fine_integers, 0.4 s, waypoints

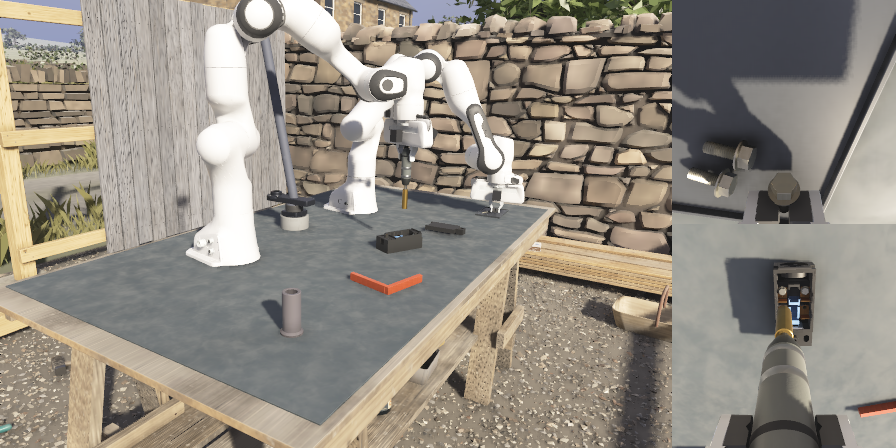R 405 31 284, 1 0 -100, 88 -47 1, 31. L 538 593 27, -1 0 -100, 97 24 -1, 5. Camera 1057 -1378 490, -52 81 -27, 84 54 2
40528,3056,28365,26926,16117,174,3053,53806,59290,2684,-19337,-24670,83,460

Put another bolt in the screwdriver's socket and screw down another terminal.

40527,3061,28465,26927,16110,194,0,50815,50927,7744,-17599,-26149,1204,0
